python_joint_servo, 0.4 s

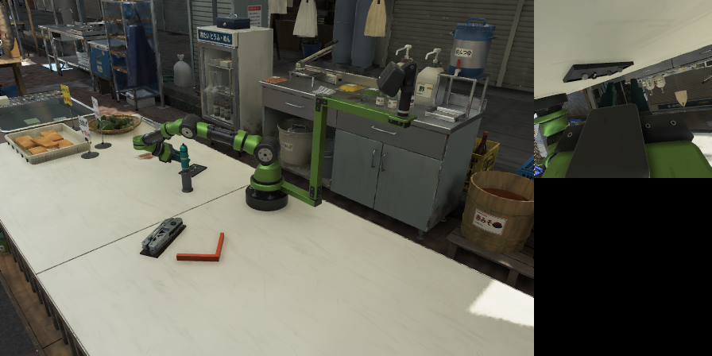R joints 56 73 -22 49 -68 128 -85, 67 -467 50, -82 29 -50, -40 -91 12, 28. Camera 954 982 785, -62 -64 -45, -72 69 1
arm.servo_j([0.980, 1.275, -0.391, 0.848, -1.182, 2.227, -1.489])
arm.gripper.move(0.028)

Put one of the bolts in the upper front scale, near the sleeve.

arm.servo_j([0.965, 1.209, -0.371, 1.016, -1.119, 2.033, -1.357])
arm.gripper.move(0.014)
